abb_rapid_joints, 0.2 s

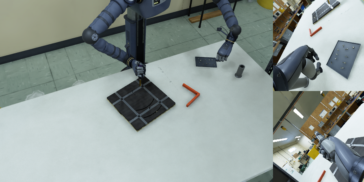R joints 39 74 -109 117 102 90 43, 415 -325 212, 83 54 13, 52 -83 18, 0, tips 67 94 80, 22 35 68, 5 30 60, -11 27 56, -28 41 72. L joints 53 42 -67 77 -84 57 122, 557 189 72, 0 0 -100, -22 98 0, 1, tips 17 -35 106, 18 -59 108, 7 -44 74, -10 -40 66, -21 -39 60. Torso joints 737. Base. Camera 1246 -1119 1369, -49 41 -77, 64 77 0
T_ROB_R: MoveAbsJ [38.8,74.0,-109.0,116.9,102.1,90.0,43.4], vmax, fine, tool0;
T_ROB_R: g_MoveTo 0.0;
T_ROB_R: Set_thumb [66.9,94.5,79.9];
T_ROB_R: Set_index [21.6,35.0,68.1];
T_ROB_R: Set_middle [5.5,30.1,59.9];
T_ROB_R: Set_ring [-10.8,26.9,56.1];
T_ROB_R: Set_little [-27.8,41.3,72.0];
T_ROB_L: MoveAbsJ [52.6,42.4,-66.9,76.6,-84.0,57.2,121.5], vmax, fine, tool0;
T_ROB_L: g_MoveTo 0.8;
T_ROB_L: Set_thumb [17.4,-35.4,106.1];
T_ROB_L: Set_index [18.2,-58.8,108.2];
T_ROB_L: Set_middle [6.7,-43.6,73.7];
T_ROB_L: Set_ring [-10.1,-40.4,65.9];
T_ROB_L: Set_little [-21.2,-38.7,59.8];
Set_torso [736.7];
Set_base [0.0,0.0,0.0];

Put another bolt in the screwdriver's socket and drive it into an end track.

T_ROB_R: MoveAbsJ [39.1,74.8,-108.8,117.9,102.2,89.4,42.8], vmax, fine, tool0;
T_ROB_R: Set_thumb [64.0,96.0,80.1];
T_ROB_R: Set_index [21.7,35.2,64.4];
T_ROB_R: Set_middle [5.3,32.4,58.6];
T_ROB_R: Set_ring [-10.9,28.9,52.9];
T_ROB_R: Set_little [-27.9,41.2,70.5];
T_ROB_L: MoveAbsJ [52.4,42.2,-66.9,76.2,-83.1,58.4,118.8], vmax, fine, tool0;
T_ROB_L: Set_thumb [18.0,-35.7,106.0];
T_ROB_L: Set_index [18.2,-57.9,108.1];
T_ROB_L: Set_middle [6.6,-43.7,73.9];
T_ROB_L: Set_little [-21.0,-39.0,59.1];
